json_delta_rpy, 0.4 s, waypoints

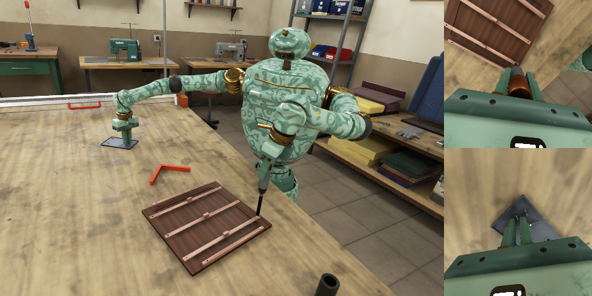R 482 -615 19, 0 0 -100, 97 -23 0, 10. L 639 110 188, -3 -22 -98, -99 10 0, 30. Base. Camera 1309 275 598, -81 -38 -45, -46 89 8

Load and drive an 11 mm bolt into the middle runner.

{"right": {"position": {"x": -0.2, "y": -0.1, "z": -3.6}}, "left": {"position": {"x": 0.1, "y": 0.0, "z": -1.4}, "grip": 0.00}, "base": {"forward": -0.1, "left": -0.3, "turn_left": 0.0}}
